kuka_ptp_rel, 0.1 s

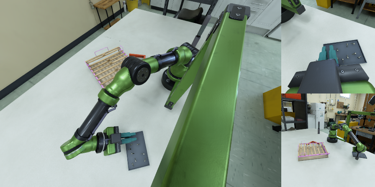R joints -64 69 16 50 -38 137 160, 58 438 55, -62 -52 -58, -67 75 4, 11. Camera 12 444 528, 23 -41 -88, -87 -49 0

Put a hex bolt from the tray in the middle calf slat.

PTP_REL {A1 0.01, A2 0.71, A3 0.69, A4 -0.34, A5 -0.31, A6 -0.45, A7 0.83}
